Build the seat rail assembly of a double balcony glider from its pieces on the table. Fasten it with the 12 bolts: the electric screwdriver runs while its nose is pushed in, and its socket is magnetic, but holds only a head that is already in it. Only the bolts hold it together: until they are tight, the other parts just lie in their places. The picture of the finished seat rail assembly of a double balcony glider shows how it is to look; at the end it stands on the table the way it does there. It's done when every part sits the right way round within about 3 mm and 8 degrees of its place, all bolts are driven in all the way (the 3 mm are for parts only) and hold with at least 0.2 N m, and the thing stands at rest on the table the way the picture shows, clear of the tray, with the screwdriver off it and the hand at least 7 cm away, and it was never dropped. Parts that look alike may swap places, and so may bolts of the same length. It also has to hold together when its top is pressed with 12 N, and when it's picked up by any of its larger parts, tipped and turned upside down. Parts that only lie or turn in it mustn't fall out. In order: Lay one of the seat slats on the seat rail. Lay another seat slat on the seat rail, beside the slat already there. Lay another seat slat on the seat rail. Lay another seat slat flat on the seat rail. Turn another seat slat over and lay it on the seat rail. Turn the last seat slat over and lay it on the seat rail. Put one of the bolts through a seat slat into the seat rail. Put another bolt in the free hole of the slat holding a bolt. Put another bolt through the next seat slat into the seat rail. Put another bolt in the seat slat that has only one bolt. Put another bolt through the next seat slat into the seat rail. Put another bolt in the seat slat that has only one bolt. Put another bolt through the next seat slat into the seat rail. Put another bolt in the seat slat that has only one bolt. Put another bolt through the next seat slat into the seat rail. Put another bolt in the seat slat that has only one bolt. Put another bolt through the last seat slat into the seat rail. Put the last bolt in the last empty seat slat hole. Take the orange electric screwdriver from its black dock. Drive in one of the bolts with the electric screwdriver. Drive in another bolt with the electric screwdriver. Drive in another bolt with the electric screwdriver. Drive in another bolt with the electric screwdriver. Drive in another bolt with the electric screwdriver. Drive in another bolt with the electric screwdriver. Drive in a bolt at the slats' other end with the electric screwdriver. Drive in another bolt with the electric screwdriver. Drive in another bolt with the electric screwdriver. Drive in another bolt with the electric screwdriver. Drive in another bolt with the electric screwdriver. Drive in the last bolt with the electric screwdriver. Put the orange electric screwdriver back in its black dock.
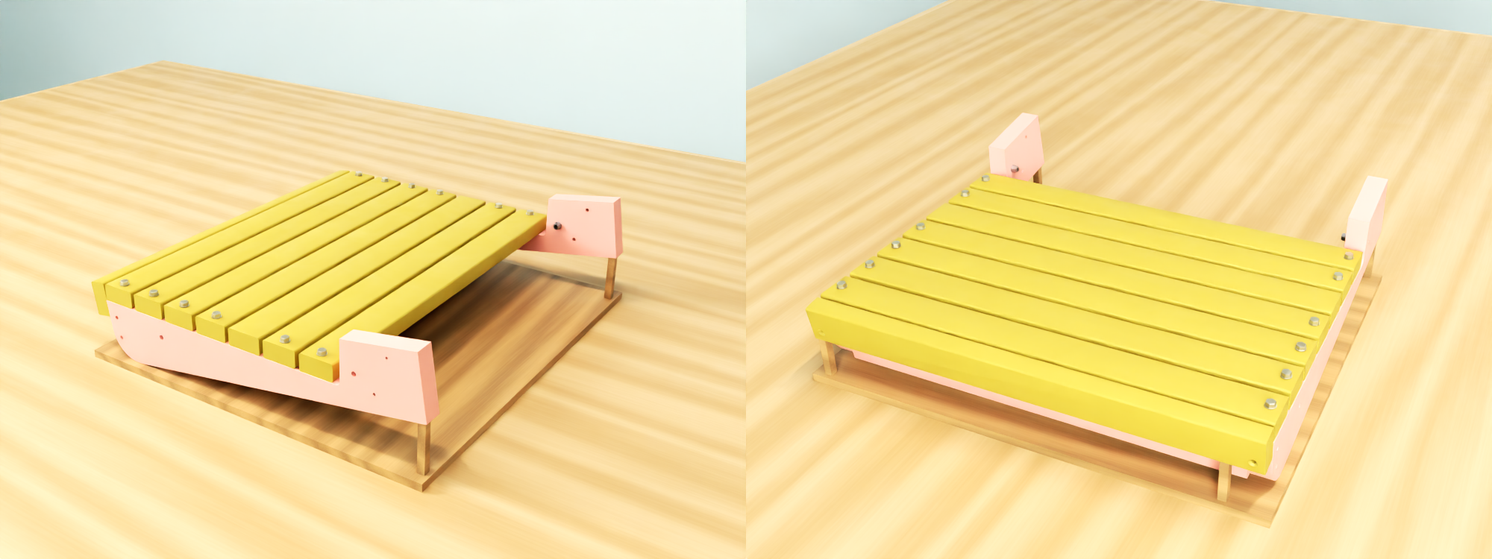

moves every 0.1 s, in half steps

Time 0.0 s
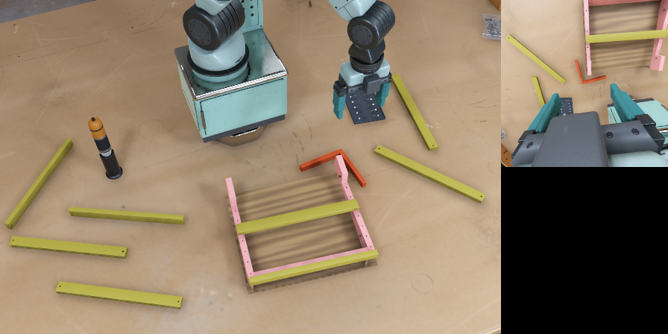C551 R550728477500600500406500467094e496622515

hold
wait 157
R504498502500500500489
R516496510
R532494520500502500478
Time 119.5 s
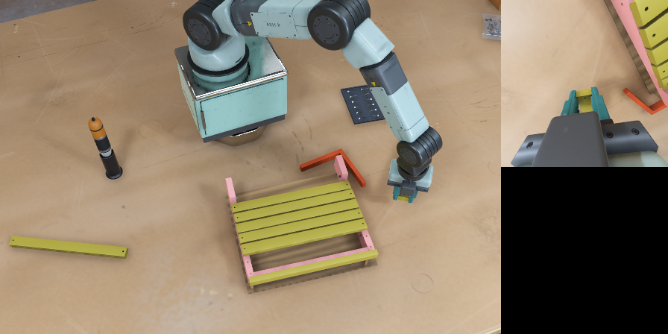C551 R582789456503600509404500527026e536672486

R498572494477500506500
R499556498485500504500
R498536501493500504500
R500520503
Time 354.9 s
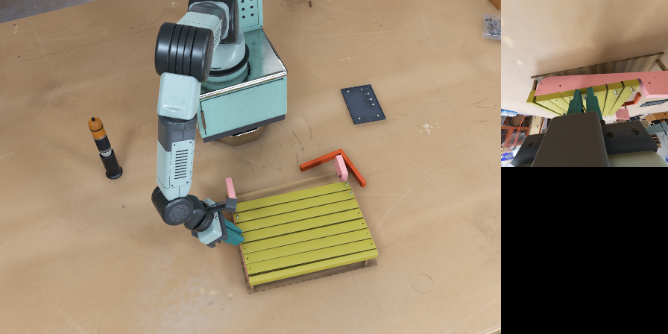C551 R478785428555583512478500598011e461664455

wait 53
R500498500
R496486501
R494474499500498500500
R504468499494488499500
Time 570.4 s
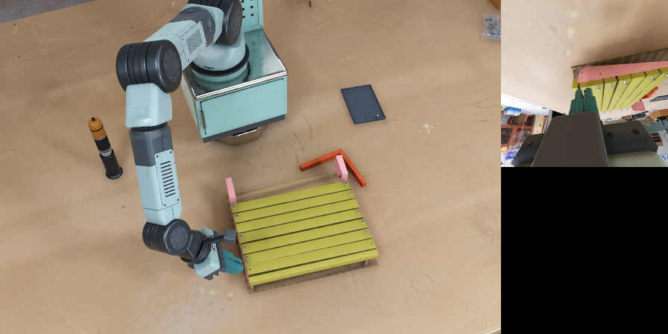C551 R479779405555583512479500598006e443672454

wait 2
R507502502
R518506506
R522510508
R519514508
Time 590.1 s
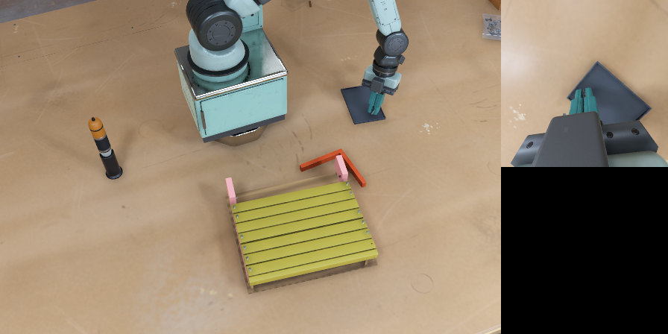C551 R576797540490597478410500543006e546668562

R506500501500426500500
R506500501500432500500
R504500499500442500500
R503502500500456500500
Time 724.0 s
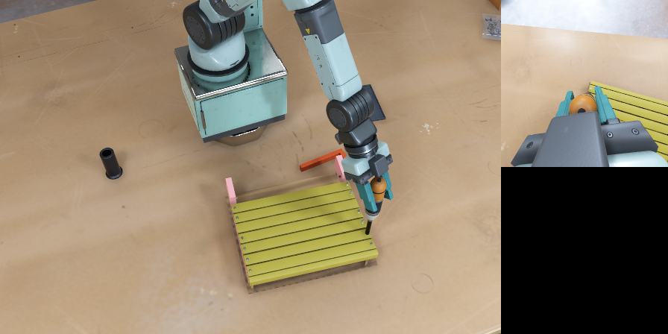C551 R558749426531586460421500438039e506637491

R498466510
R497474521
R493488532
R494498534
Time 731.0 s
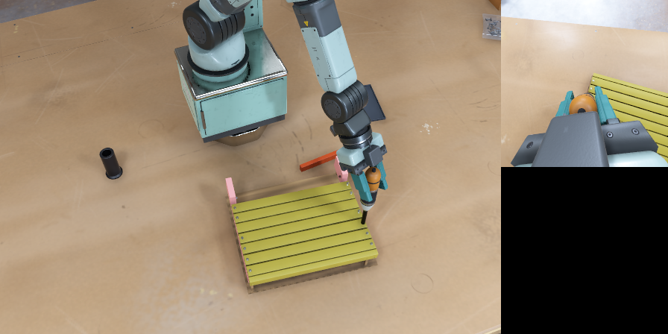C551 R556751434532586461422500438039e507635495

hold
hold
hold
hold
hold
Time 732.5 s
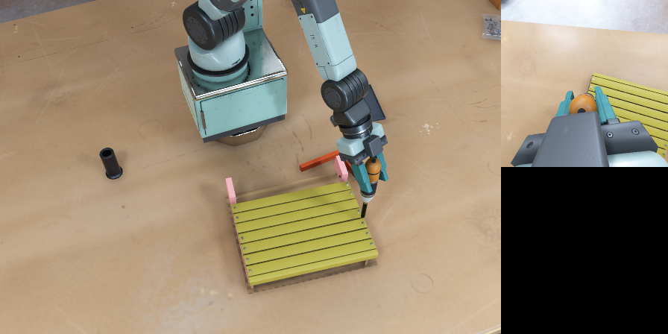C551 R556745436531586460421500438039e504631500

R494502531
R495506519
R498506510
hold
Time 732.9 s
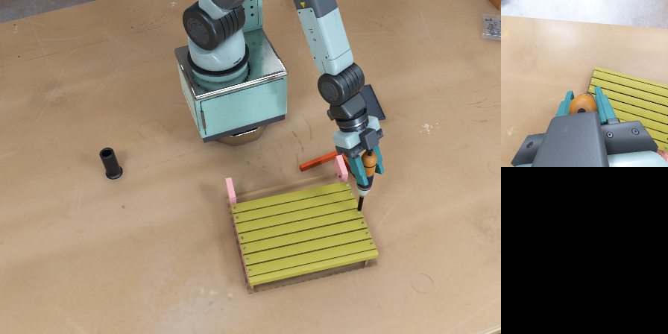C551 R555746441531586460421500438039e505630502

hold
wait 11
R500500500
R500504500
R500510500
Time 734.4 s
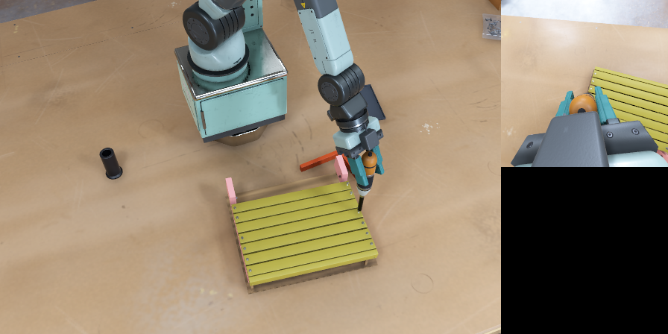C551 R555746441531586460421500438039e505630502

R500512500
R500512500
R498512501
hold
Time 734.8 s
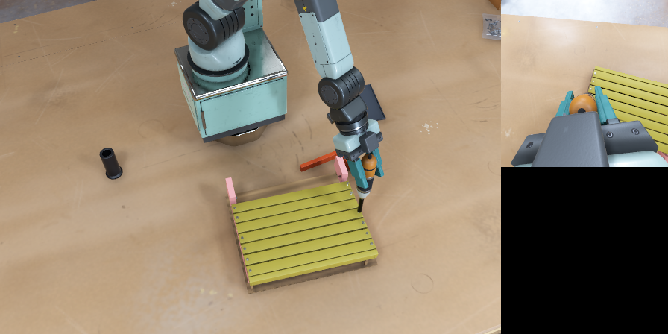C551 R555748441531586460421500438039e506631501

hold
hold
R500508500
R500508500
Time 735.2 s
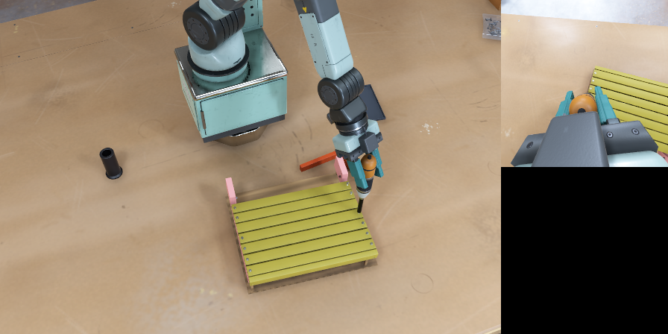C551 R555749441531586460421500438039e507631501

R500508500
R500508500
R500510500
hold
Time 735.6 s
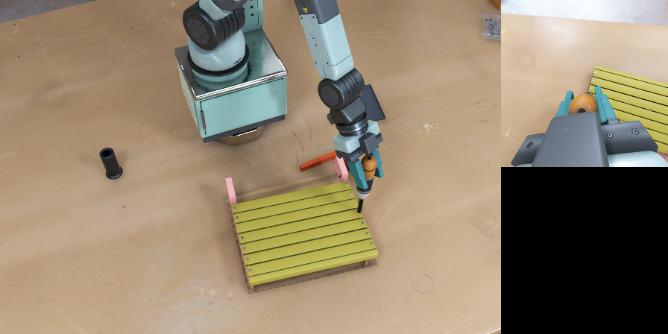C551 R555749441531587461421500438039e507632501

hold
R500508500
hold
R500510500
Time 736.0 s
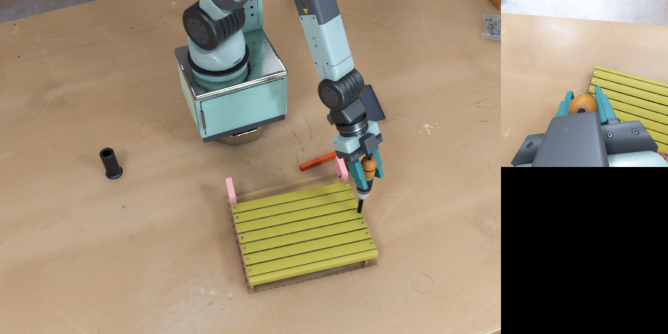C551 R555749441531587461421500438039e507632500

hold
hold
hold
hold
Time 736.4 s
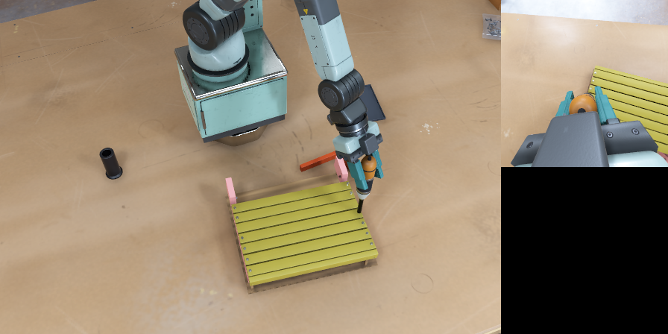C551 R555750441531587461421500438039e507632500

hold
R498508501
hold
hold
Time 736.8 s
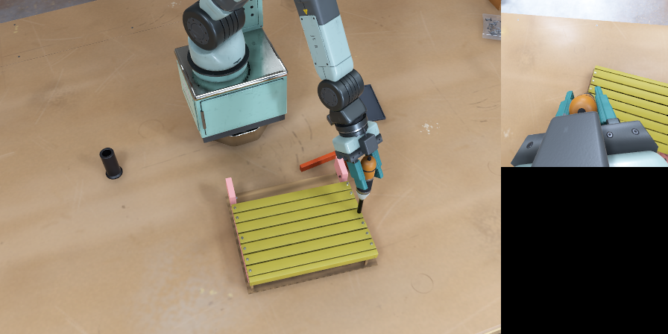C551 R555750441531586460421500438039e507632500

R500508500
hold
hold
R500508500
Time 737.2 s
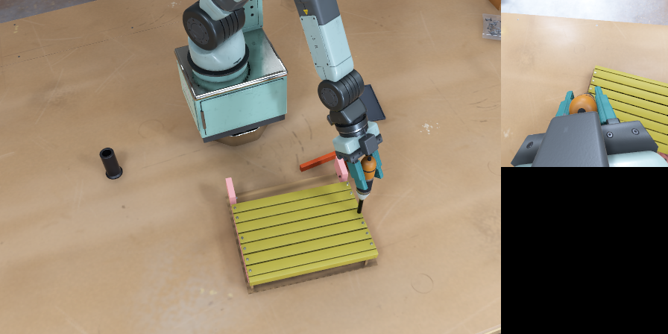C551 R555750441531586460421500438039e507632500

R500510500
hold
hold
hold
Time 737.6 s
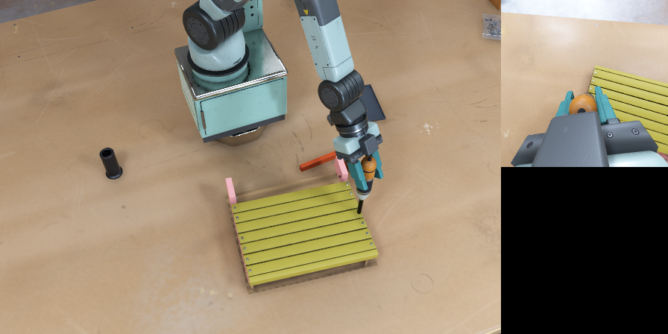C551 R555750441531587461421500438039e507632500

hold
R498510501
hold
hold
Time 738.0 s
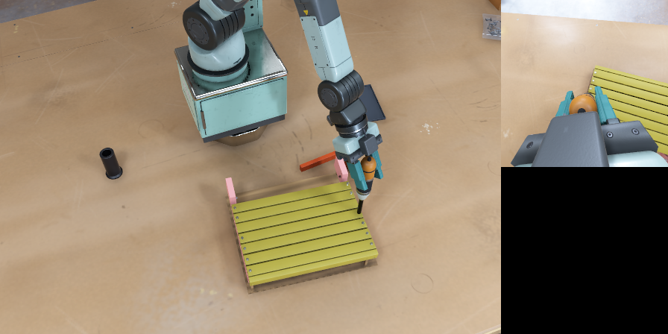C551 R555750441531586460421500438039e507632500

hold
hold
R500510500
hold
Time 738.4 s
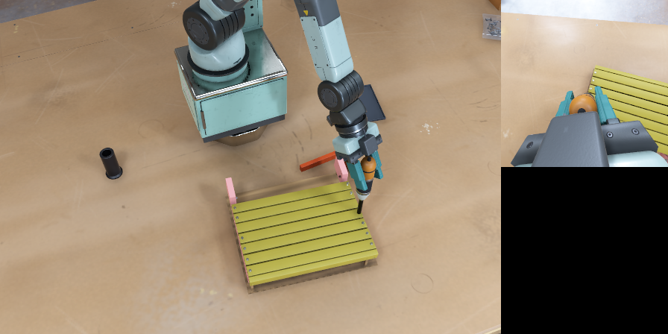C551 R555750441531586460421500438039e508632500

hold
hold
hold
R500510500
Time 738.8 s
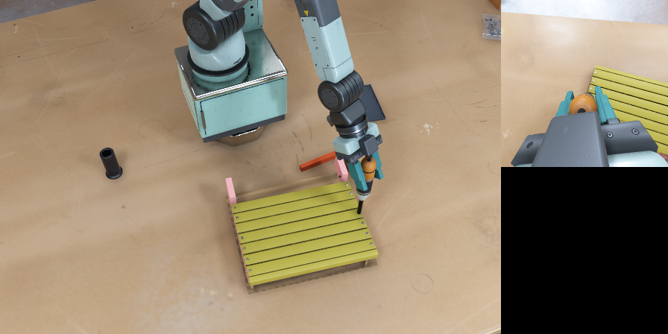C551 R555751441531586460421500438039e508633500

hold
hold
hold
hold
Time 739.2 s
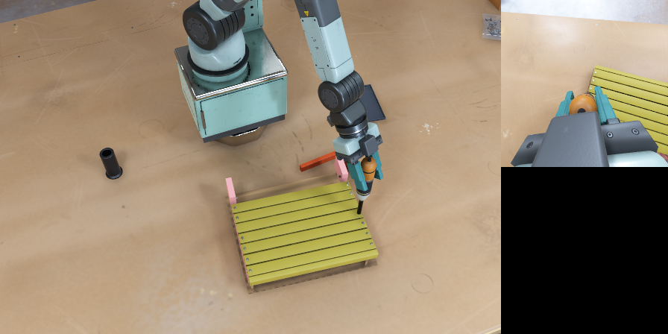C551 R555751441531587461421500438039e508633500

R498510501
hold
hold
hold
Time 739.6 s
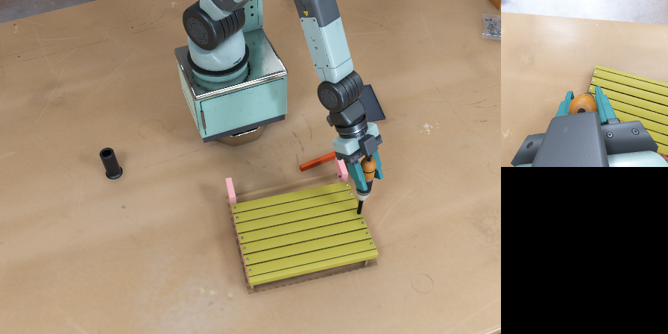C551 R555751441531586460421500438039e508633500

hold
hold
hold
hold
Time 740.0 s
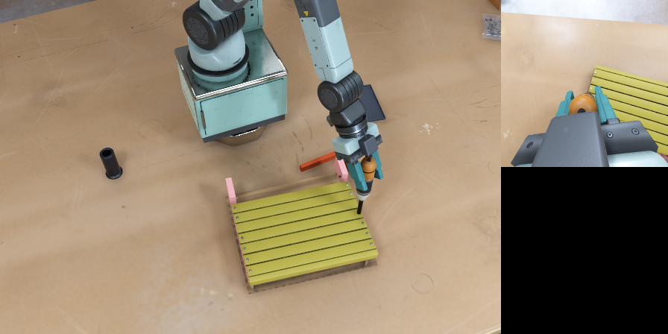C551 R555751441531586460421500438039e508633500

hold
R499506498
R500492500
R500476500
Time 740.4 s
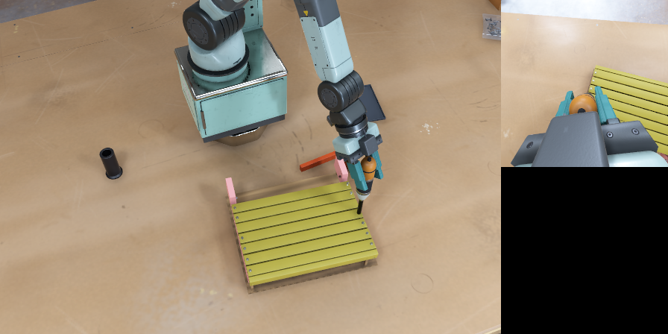C551 R555750441531586461421500438039e507632500

R498470504
R499468508
R497480521
R493490532
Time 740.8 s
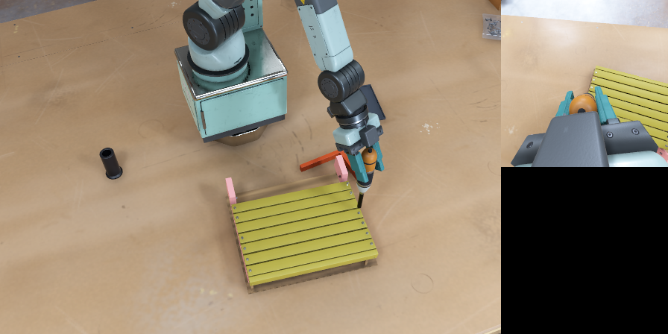C551 R555745443531586460421500438039e505629505

R490496542
R490498544
R492498540
R491498536
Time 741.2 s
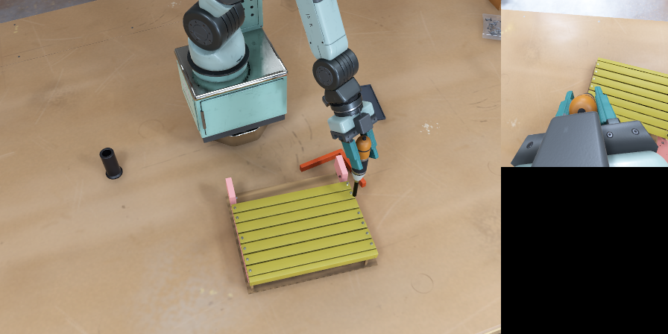C551 R553744452531586460421500438039e505627511

R493504526
R497508513
hold
R500500503
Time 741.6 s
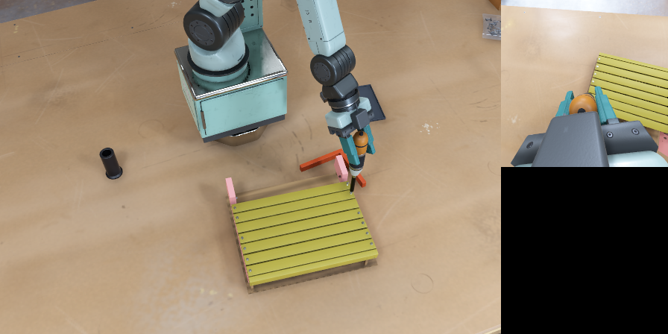C551 R552746455531586460421500438039e505626513

hold
hold
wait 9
R500502500
R499506498
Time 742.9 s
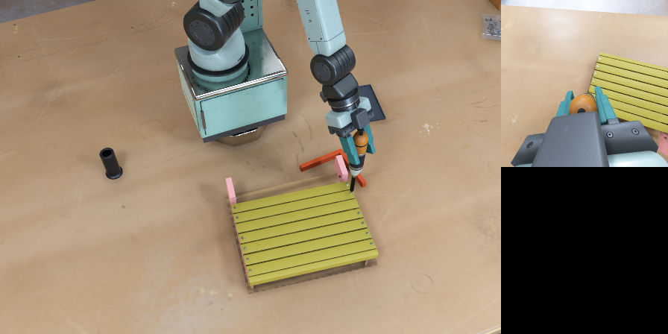C551 R552746456531586460421500438039e506626513

R499510498
R498512501
R500512503
R500510503
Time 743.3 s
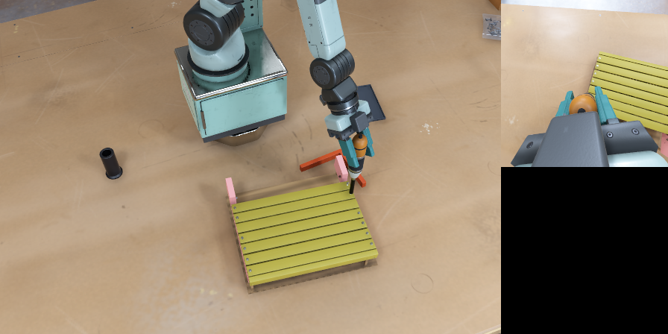C551 R552748456531586460421500438039e507628512

R500510500
hold
hold
R498508501
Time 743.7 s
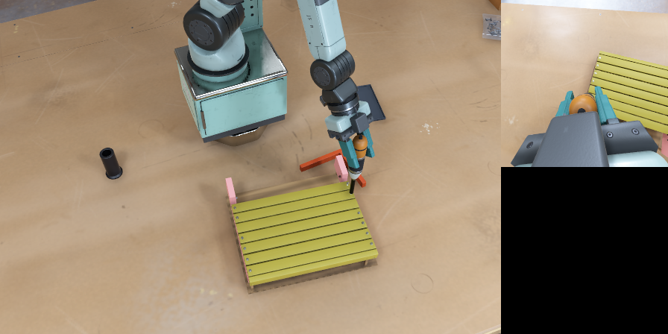C551 R552749455531586460421500438039e507628511

hold
hold
hold
R499508498
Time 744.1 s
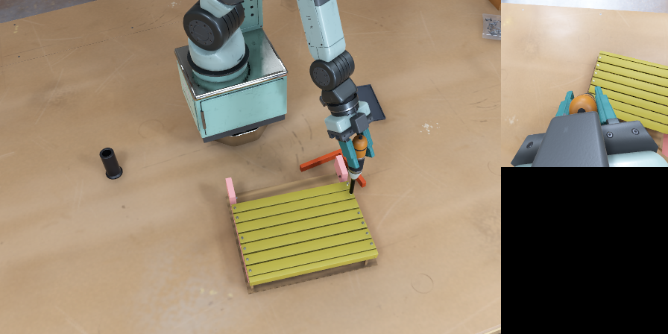C551 R552749456532586460421500438039e507628511

R499510498
hold
hold
hold
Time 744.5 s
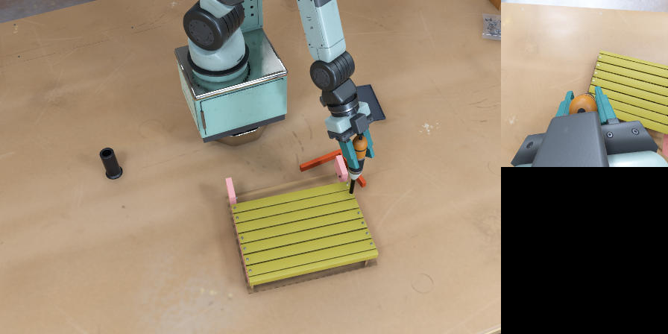C551 R552749455531586461421501438039e507628510

R498508501
R498510501
hold
hold
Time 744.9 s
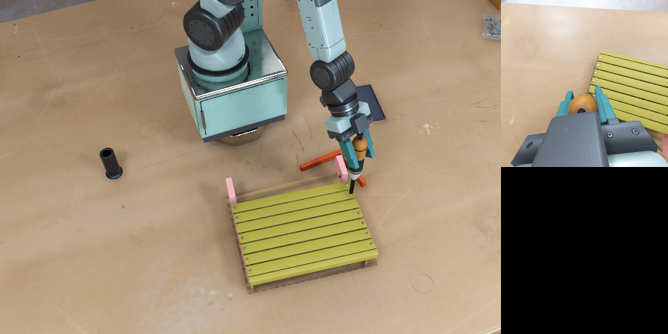C551 R552750456531586460421500438039e508628511

hold
hold
hold
hold
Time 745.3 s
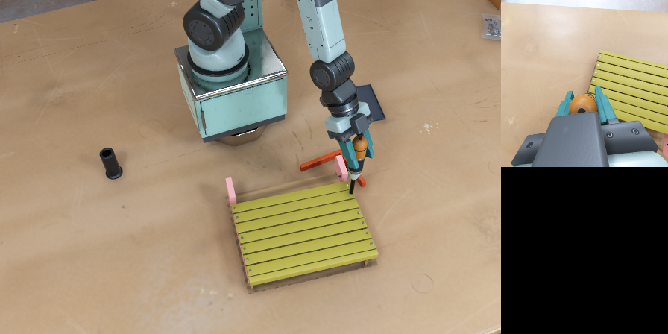C551 R552750456531586460421500438039e508628510

Re501504489
hold
hold
R499508498
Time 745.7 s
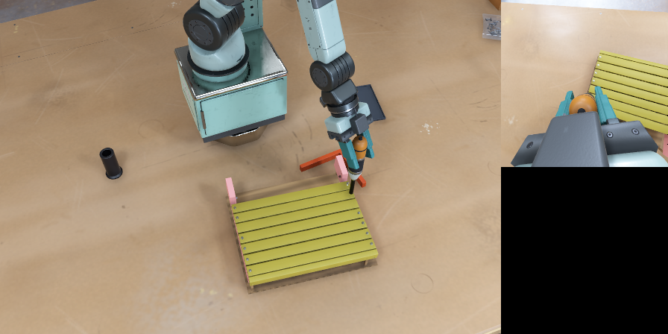C551 R552750456531586460421500438039e507628510

hold
R497508500
R497510500
hold
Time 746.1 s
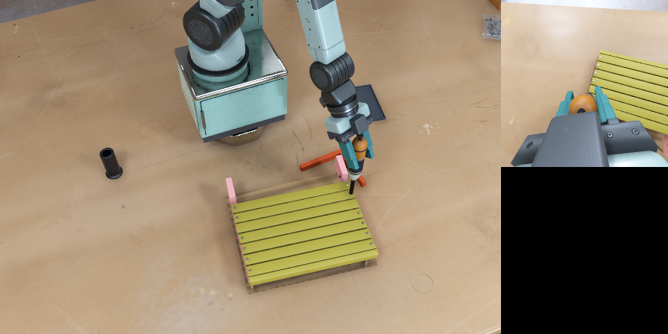C551 R552750456532586461421501438039e507628509

hold
hold
hold
hold
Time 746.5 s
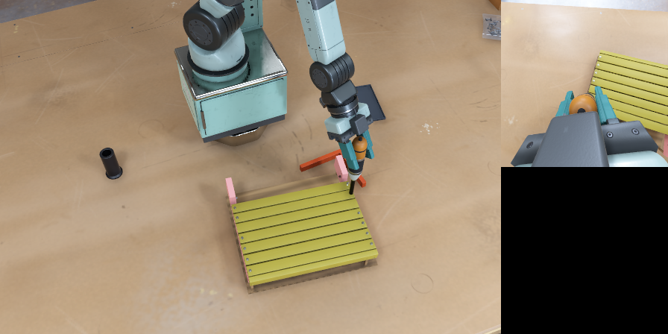C551 R552750455532586461421501438039e507628509

hold
hold
R498510501
hold
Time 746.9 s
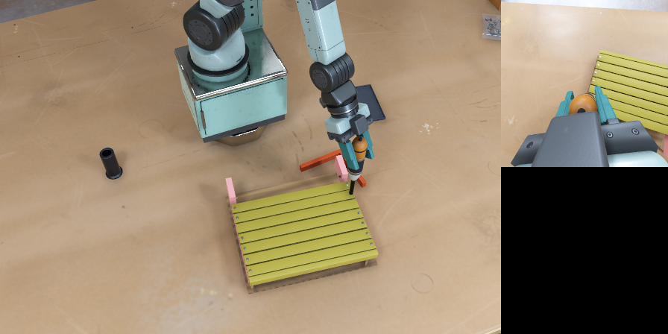C551 R552750456532586461421501438039e507629509

hold
hold
hold
R499510498
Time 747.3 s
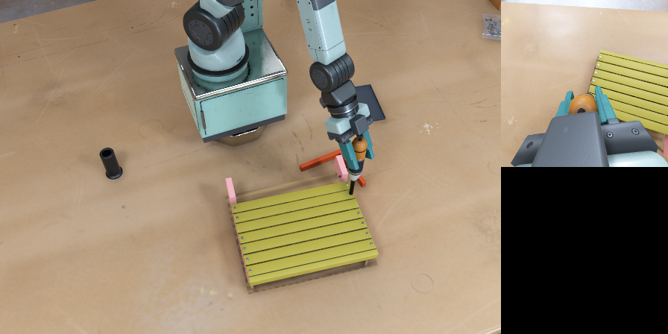C551 R552751456532586460421500438039e508629509

hold
hold
hold
hold
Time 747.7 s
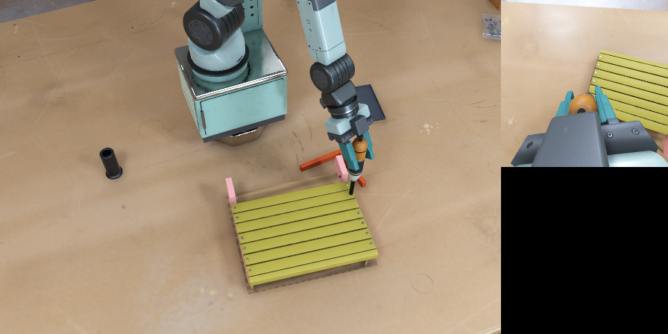C551 R552751455531586461421500438039e508629509

hold
hold
R497510500
hold
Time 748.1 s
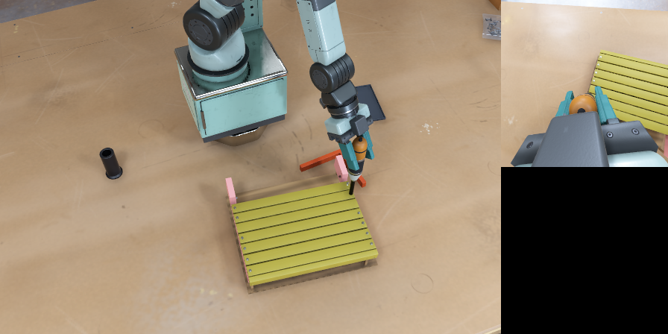C551 R552751456532586461421501438039e507629509

hold
hold
hold
hold
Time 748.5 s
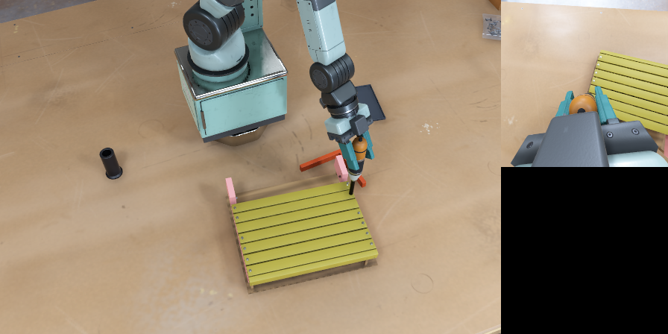C551 R552751456532586461421501438039e508629509

hold
hold
hold
R497504500
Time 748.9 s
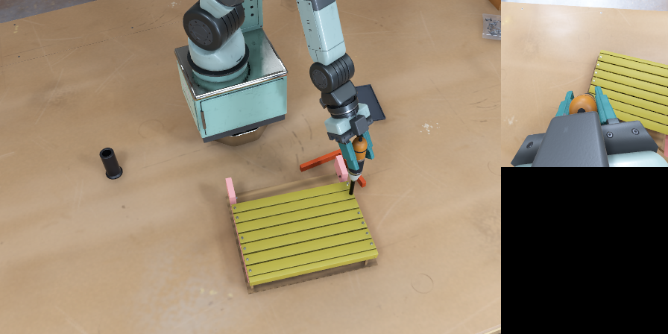C551 R552751456532586461421501438039e508629509

R499488498
R498472501500500500500
R498468507
R497470515
